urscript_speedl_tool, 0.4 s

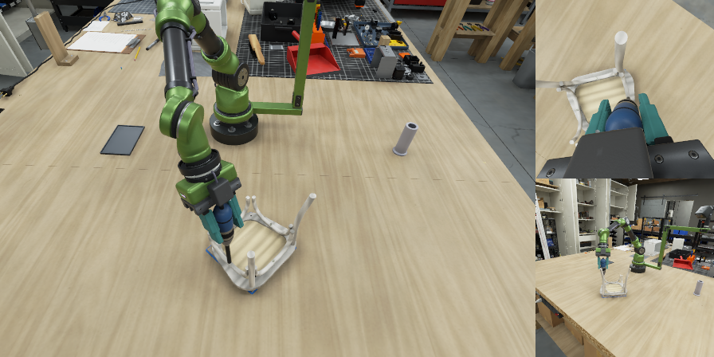R -62 471 306, 26 93 -27, -71 0 -70, 39. Camera 656, 3 73 68, 100 -3 0

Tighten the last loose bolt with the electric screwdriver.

speedl(in_tool([0.000, 0.000, 0.000, 0.00, 0.00, 0.00]), a=5)
rq_move(175)
